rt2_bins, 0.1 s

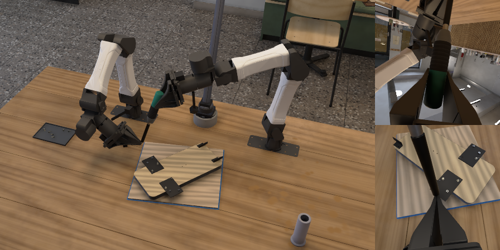R 318 -159 102, -2 74 -67, 98 16 14, 1. L 285 -93 269, 48 -85 -23, 87 49 0, 30. Camera 1355 363 1150, -73 -24 -64, -32 95 1

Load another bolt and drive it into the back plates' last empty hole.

0 128 128 129 127 132 142 255 128 128 128 130 124 115 188
